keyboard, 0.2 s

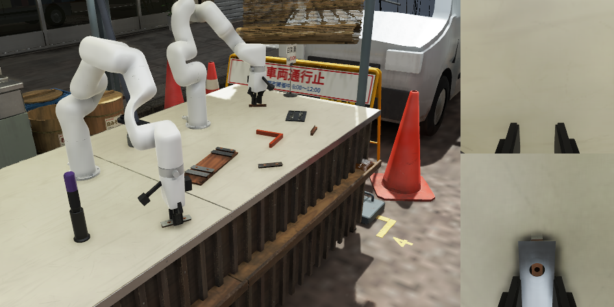R -193 726 1163, 0 100 0, -42 0 91, 26. L 117 674 2178, -4 100 -3, -72 -5 -69, 31. Camera 757, -1 41 91, 100 3 0

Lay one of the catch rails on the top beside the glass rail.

R> x26 L> d13 r1 w41 q14
